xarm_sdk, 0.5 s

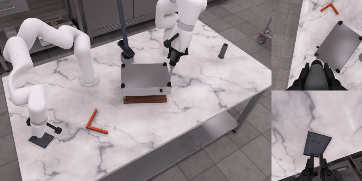R 378 -709 80, -18 -22 -96, 79 -61 -1, 13. L 478 25 368, 5 -29 -96, -99 -17 0, 36. Camera 1110 -552 1049, -58 33 -75, 49 87 0
right.set_servo_cartesian([377.9, -708.6, 80.2, -179.6, 16.8, 52.4])
right.set_gripper_position(124)
left.set_servo_cartesian([478.1, 25.2, 368.2, -180.0, -16.9, -80.5])
left.set_gripper_position(345)

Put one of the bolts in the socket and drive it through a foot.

right.set_servo_cartesian([373.0, -724.8, 59.4, -180.0, 20.2, 53.6])
left.set_servo_cartesian([477.9, 25.4, 369.5, -180.0, -16.9, -80.5])
left.set_gripper_position(251)
